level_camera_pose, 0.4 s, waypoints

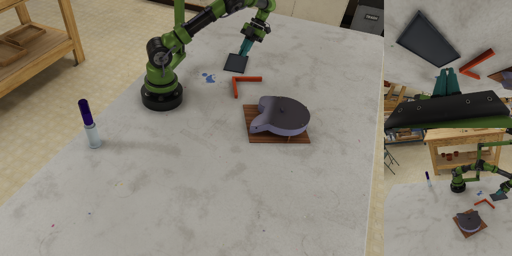R 239 731 1224, -40 86 -33, 71 6 -71, 6. Camera 811, 1 70 71, 100 -1 0
R560683556460586467571506429006

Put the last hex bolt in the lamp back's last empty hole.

R554680535489599500580509441003
